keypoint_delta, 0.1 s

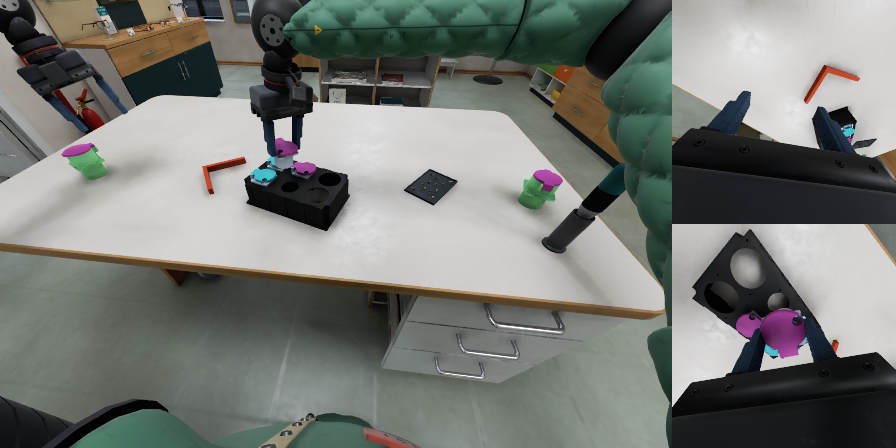R -112 270 498, -12 99 1, -77 -9 -63, 51. L -555 246 590, 28 96 -4, 81 -22 55, 84. Base. Camera 453, 0 72 70, 100 0 0

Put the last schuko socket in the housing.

R492518501497496505535505495 L461511513468513524499494483
